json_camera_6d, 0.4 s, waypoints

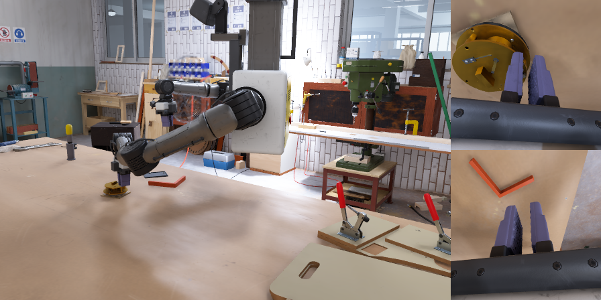R -274 -124 1867, 6 98 18, 53 -18 83, 14. L -420 135 1634, -2 98 21, 63 18 -76, 11. Base. Camera 557, 1 -98 -22
{"right": {"position": [-0.274, -0.124, 1.867], "rotation": [-0.846, -0.045, 0.531, 0.530, -0.181, 0.828], "gripper": 0.014}, "left": {"position": [-0.420, 0.135, 1.634], "rotation": [0.775, -0.123, 0.619, 0.631, 0.176, -0.755], "gripper": 0.011}, "base": [0.000, 0.000, 0.000]}

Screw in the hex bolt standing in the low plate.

{"right": {"position": [-0.274, -0.124, 1.867], "rotation": [-0.846, -0.045, 0.531, 0.530, -0.181, 0.828], "gripper": 0.014}, "left": {"position": [-0.420, 0.135, 1.634], "rotation": [0.774, -0.123, 0.621, 0.633, 0.178, -0.754], "gripper": 0.011}, "base": [0.000, 0.000, 0.000]}
